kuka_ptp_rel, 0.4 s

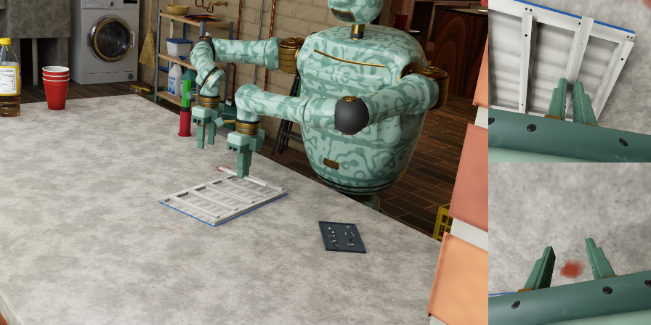R joints 93 71 -89 128 -131 102 -78, 414 -302 823, 0 0 -100, -97 -23 0, 44. L joints 96 -1 -93 83 -130 104 -33, 477 -72 812, 0 0 -100, -99 -11 0, 10. Torso joints 211. Base. Camera 1642 1023 1415, -69 -64 -34, -70 70 9

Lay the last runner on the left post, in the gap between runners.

L: PTP_REL {A1 -2.53, A2 1.59, A3 -1.43, A4 0.55, A5 -1.20, A6 -2.55, A7 0.59}
L: GRIP(0.0)
